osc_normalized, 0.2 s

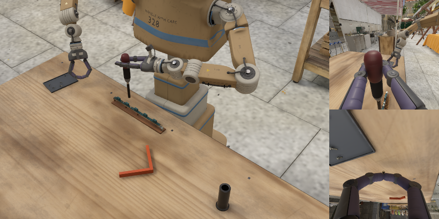R 345 -336 37, 36 39 -85, -75 67 -1, 0, tips 0 -8 130, 0 5 131. L 355 -35 275, 14 -99 -9, -99 -14 2, 12, tips 0 -8 150, 0 -37 157. Base. Camera 1352 844 1178, -61 -42 -67, -56 83 -1

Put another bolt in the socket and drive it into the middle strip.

[0.002, 0.085, 0.018, 0.304, 0.118, -0.388, 1.00, 0.000, 0.000, 0.000, 0.000, 0.000, 0.000, 0.000, 0.000, 0.000, 0.000, 0.000, 0.000, 1.00, 0.000, 0.000, 0.000, 0.000, 0.000, 0.000, 0.000, 0.000, 0.000]
